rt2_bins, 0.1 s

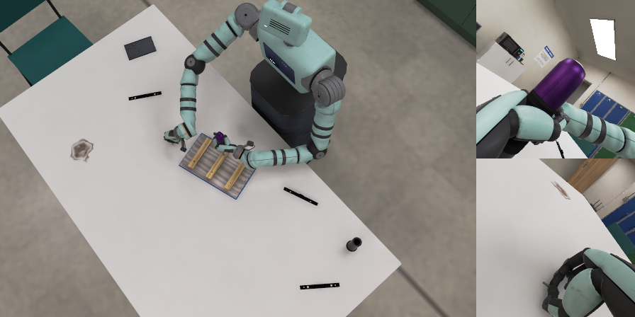R 622 -162 -1, 0 0 -100, 54 -84 0, 0, tips 15 33 90, 17 44 92, 6 37 56. L 472 6 182, -27 -96 10, -96 26 -12, 0, tips 31 -53 86, 16 -28 62, 5 -27 61. Base. Camera 830 697 1909, -19 -29 -94, -76 64 -5

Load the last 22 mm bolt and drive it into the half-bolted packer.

0 128 128 128 128 128 128 253 128 128 128 128 128 128 128 128 128 128 128 131 128 127 128 255 128 128 128 128 128 128 128 128 128 128 128 128
